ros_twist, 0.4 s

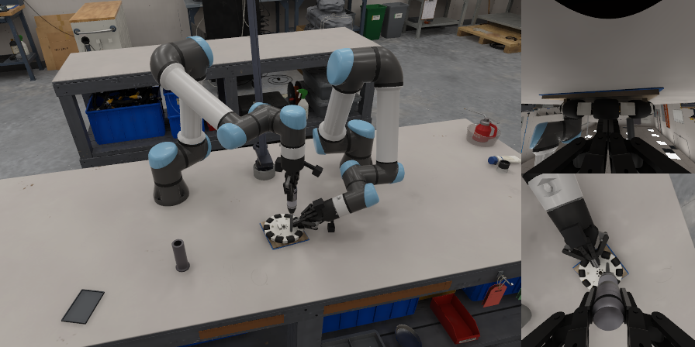R 432 9 213, -1 0 -100, 87 -50 0, 33. L 403 41 46, -19 -88 -43, 98 -21 0, 0. Camera 1388 -263 958, -82 14 -56, 20 98 -4

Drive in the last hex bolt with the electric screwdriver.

right_twist: {linear: {x: 0.001, y: 0.000, z: -0.003}, angular: {x: 0.00, y: 0.00, z: 0.00}}
right_gripper: {position: 0.000}
left_twist: {linear: {x: 0.000, y: 0.000, z: 0.000}, angular: {x: 0.00, y: 0.00, z: 0.00}}
left_gripper: {position: 0.000}
